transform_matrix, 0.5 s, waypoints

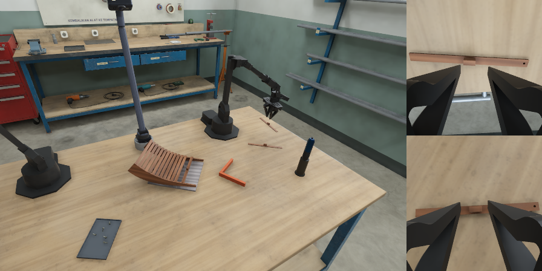R 192 -734 47, -26 46 -85, 88 48 -1, 31. L 122 790 58, 0 1 -100, -99 14 0, 32. Camera 1048 -253 751, -72 43 -54, 49 87 4
right matrix: -0.405 0.875 -0.263 0.192 0.743 0.483 0.464 -0.734 0.533 -0.008 -0.846 0.047; gripper: 0.031
left matrix: -0.139 -0.990 -0.001 0.122 -0.990 0.139 0.006 0.790 -0.006 0.002 -1.000 0.058; gripper: 0.032

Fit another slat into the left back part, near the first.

right matrix: -0.408 0.875 -0.261 0.194 0.742 0.484 0.463 -0.735 0.532 -0.005 -0.847 0.023; gripper: 0.032
